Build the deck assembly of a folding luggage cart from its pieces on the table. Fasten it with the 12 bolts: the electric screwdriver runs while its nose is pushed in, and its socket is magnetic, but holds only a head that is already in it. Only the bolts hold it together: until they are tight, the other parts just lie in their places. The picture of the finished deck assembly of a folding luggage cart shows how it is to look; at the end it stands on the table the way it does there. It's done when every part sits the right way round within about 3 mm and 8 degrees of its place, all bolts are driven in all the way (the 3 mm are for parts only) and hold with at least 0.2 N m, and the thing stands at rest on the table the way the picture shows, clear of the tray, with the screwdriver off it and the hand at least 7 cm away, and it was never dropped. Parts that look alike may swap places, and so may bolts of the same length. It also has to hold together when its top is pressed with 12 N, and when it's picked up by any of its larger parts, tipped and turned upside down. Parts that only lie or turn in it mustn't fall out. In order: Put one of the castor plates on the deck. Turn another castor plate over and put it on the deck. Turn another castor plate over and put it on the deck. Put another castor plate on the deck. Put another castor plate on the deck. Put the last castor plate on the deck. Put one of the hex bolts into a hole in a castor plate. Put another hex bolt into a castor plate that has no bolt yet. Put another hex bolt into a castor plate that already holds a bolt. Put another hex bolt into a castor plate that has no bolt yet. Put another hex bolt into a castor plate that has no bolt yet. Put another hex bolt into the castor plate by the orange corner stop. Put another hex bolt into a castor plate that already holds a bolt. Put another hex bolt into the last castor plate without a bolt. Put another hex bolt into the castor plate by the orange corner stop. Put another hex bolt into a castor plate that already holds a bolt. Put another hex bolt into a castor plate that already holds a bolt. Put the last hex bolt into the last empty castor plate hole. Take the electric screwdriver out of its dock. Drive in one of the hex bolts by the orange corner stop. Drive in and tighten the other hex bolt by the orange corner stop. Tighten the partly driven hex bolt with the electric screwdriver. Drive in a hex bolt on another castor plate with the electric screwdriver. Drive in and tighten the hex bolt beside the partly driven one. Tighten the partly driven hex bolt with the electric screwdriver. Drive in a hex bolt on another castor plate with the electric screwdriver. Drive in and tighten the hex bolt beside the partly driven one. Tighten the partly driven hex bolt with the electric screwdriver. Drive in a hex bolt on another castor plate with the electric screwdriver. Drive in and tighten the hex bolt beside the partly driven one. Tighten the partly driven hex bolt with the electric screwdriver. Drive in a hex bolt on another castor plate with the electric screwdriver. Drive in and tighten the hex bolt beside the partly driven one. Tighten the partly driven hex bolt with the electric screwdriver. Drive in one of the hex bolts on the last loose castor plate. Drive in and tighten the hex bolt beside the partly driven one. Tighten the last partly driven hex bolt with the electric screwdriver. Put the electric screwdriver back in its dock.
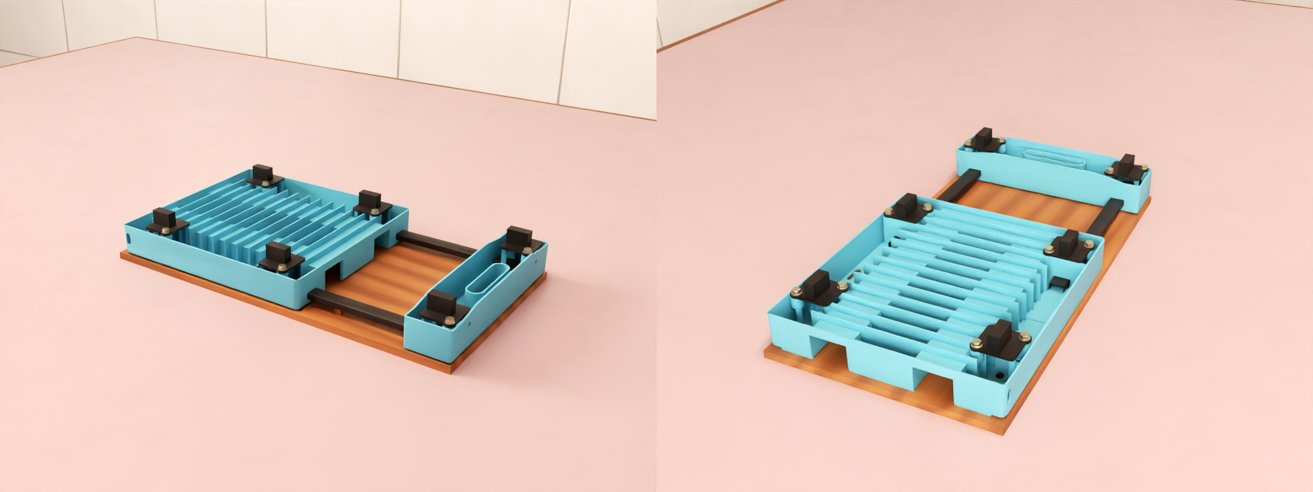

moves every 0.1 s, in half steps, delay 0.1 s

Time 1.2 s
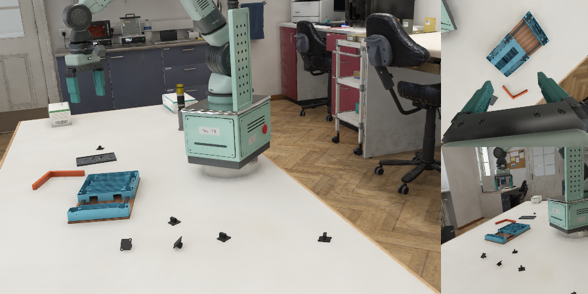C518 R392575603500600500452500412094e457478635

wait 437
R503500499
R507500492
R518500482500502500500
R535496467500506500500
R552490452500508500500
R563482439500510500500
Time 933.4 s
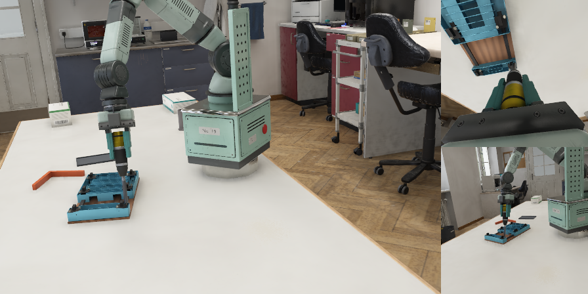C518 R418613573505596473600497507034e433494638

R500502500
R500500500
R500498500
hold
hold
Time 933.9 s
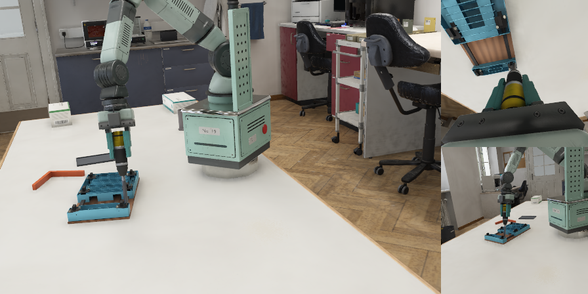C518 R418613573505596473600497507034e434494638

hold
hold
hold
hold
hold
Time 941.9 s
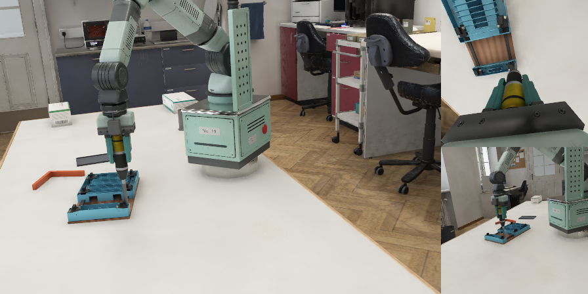C518 R420613564500600499600500507034e441496618

hold
hold
hold
hold
hold
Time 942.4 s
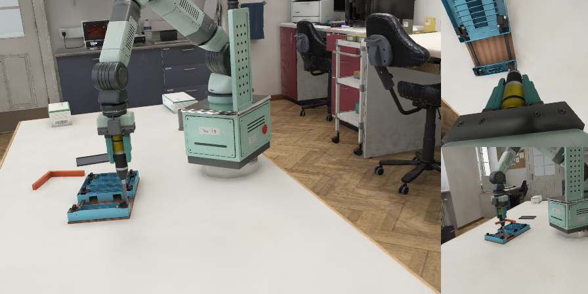C518 R420613564500600499600500507034e441496618

hold
hold
hold
hold
hold
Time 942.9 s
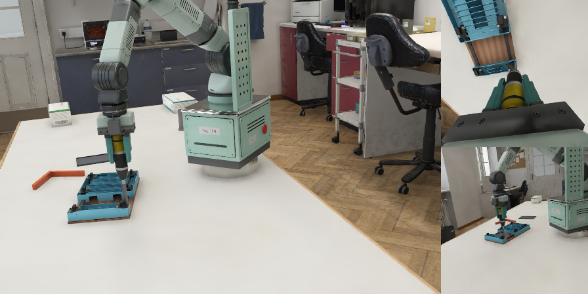C518 R420613564500600499600500507034e441496618

hold
hold
hold
hold
hold
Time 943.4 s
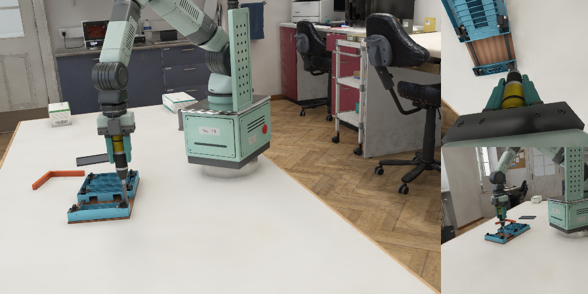C518 R420613564500600499600500507034e441496618

hold
hold
hold
hold
hold
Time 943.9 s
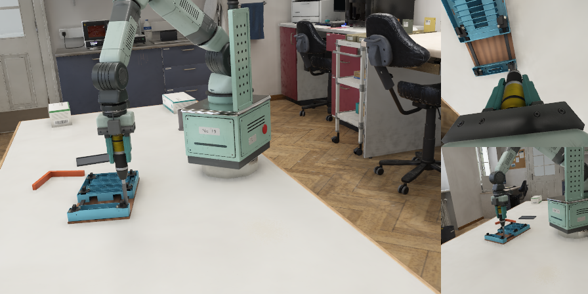C518 R420613564500600499600500507034e441496618

hold
hold
hold
hold
hold
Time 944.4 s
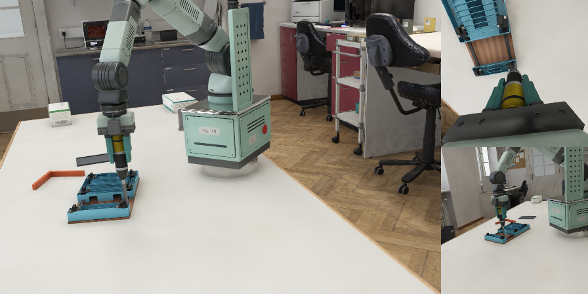C518 R420613564500600499600500507034e441496618

hold
hold
hold
hold
hold
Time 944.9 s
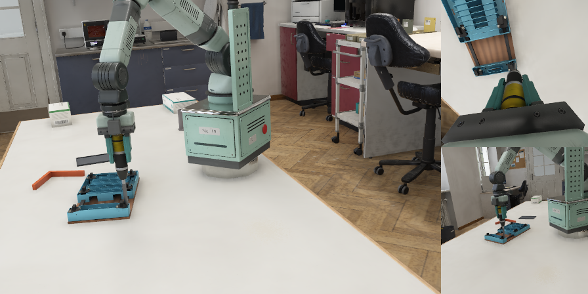C518 R420613564500600499600500507034e441496618

hold
hold
hold
hold
hold
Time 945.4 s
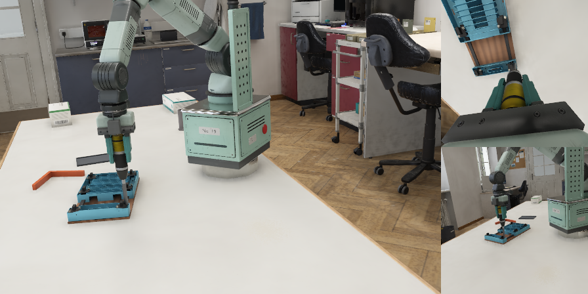C518 R420613564500600499600500507034e441496618

hold
hold
hold
R501500498
R506500496501500503500
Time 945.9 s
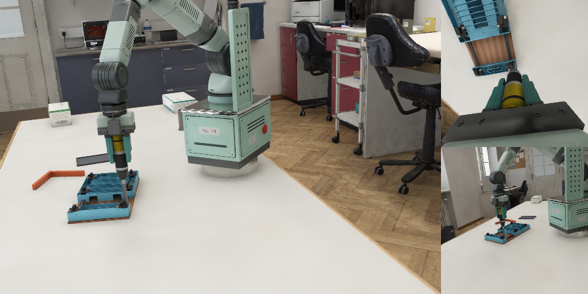C518 R420613564500600499600500507034e441496618

R512500492505500509500
R515500489508500512500
R518502488508502512500
R519502486509502515500
R519502486509500515500
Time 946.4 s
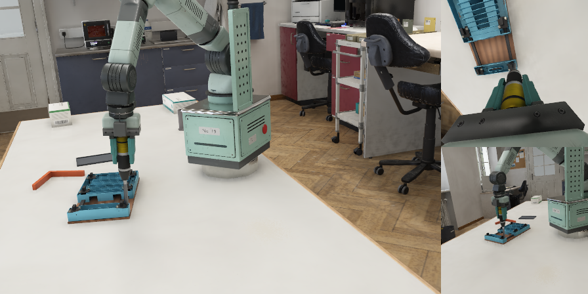C518 R422613562491599506599509507034e447495611

R519504486509500515500
R519506486509500515500
R521506485511500515500
R519506486509500515500
R519508486509498515500
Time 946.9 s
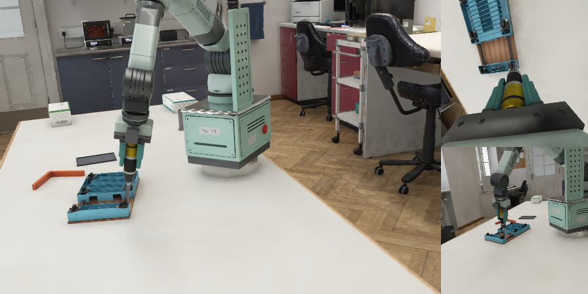C518 R427614559476596517597523508034e458497600

R519508486509498515500
R519508486509500515500
R518506488507500514500
R515500489508500512500
R510490491
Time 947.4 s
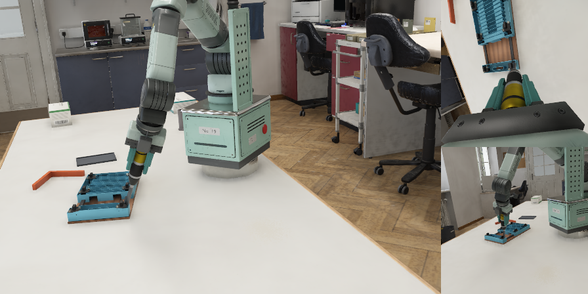C518 R432616555462589526593536512034e466501591

R500482494503500503500
R491476496499500497500
R482474497494500493500
R471476501488502487500
R467482506485502479500
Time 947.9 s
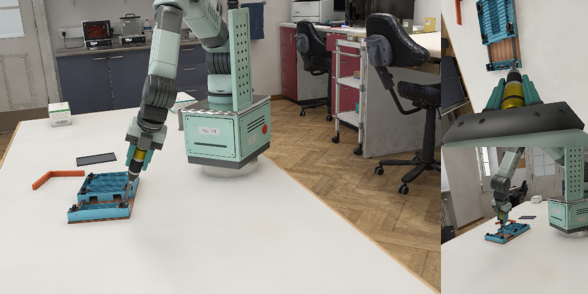C518 R431612554462588527592537512034e467500592

R464486509482502475500
R464488509480500475500
R464490509482500475500
R461490510483500474500
R464494505483498474500
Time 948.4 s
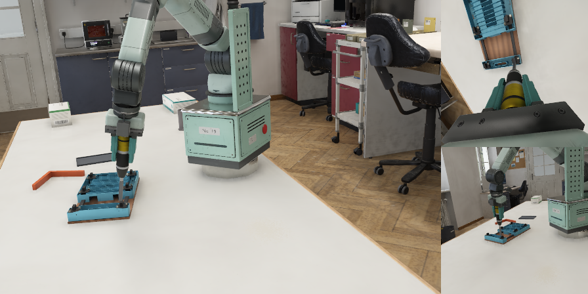C518 R422609556482598512598517506034e453496605

R466498504484498476500
R476500501488498482500
R488500497493498491500
R494500498
hold
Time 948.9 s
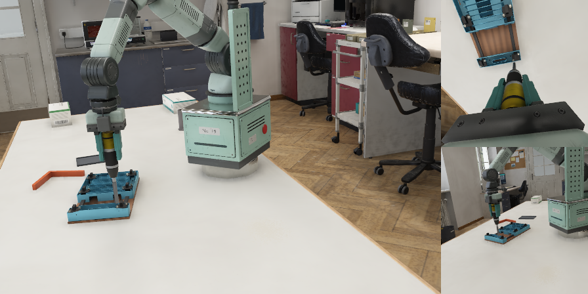C518 R415608557500600499600500507034e441498615

hold
hold
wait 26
R499502504
R498506510
R497510514
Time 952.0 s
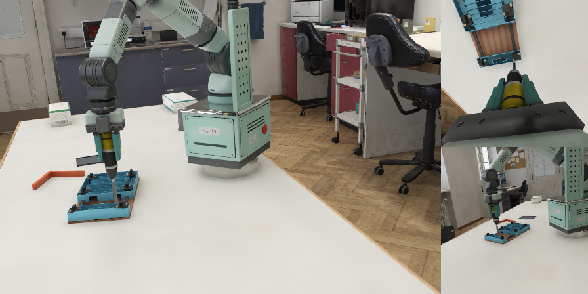C518 R414609557500600499600500507034e440499615

R498508510
R500506506
R501504503
R500504500
R500502500
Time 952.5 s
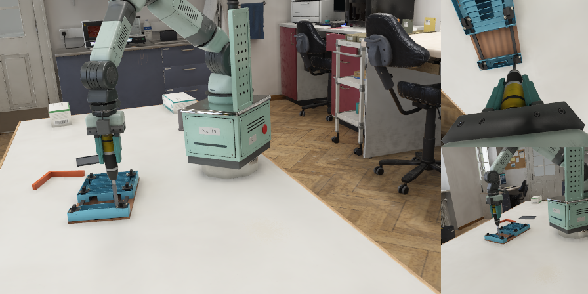C518 R414611559500600499600500507034e440499616

R500502500
R500502500
R500502500
R500504500
R500506500
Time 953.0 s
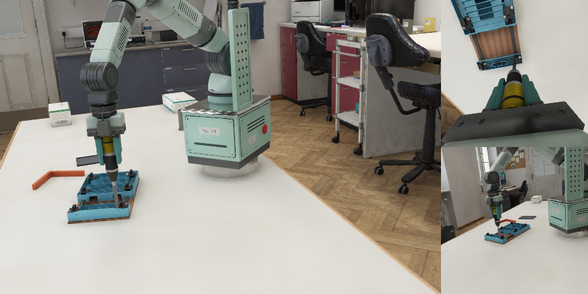C518 R414612559500600499600500507034e439499615

R500508500
R500510500
R500510500
hold
R500508500
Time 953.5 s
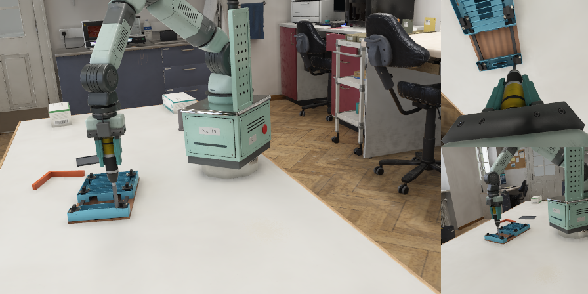C518 R414613559500600500600500507034e439500615

hold
hold
hold
hold
hold
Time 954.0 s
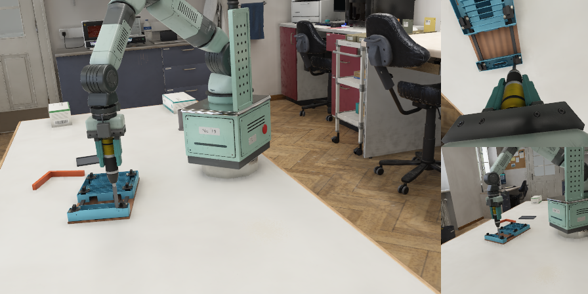C518 R414613559500600500600500507034e439500615

hold
hold
R500506500
hold
hold
